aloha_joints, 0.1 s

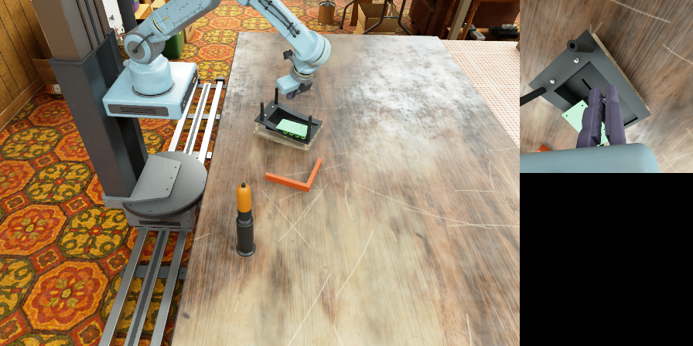R joints 12 49 -20 72 -8 98 -17, 594 -186 874, -24 27 -93, 74 67 0, 5. Torso joints 429. Base. Camera 577 -1227 1508, -6 72 -69, 100 9 0
[0.208, 0.864, -0.341, 1.258, -0.143, 1.717, -0.304, 0.07, 0.429, 0.000, 0.000, 0.000]

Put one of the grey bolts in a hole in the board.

[0.311, 0.939, -0.314, 1.133, -0.175, 1.994, -0.308, 0.03, 0.429, 0.000, 0.000, 0.000]
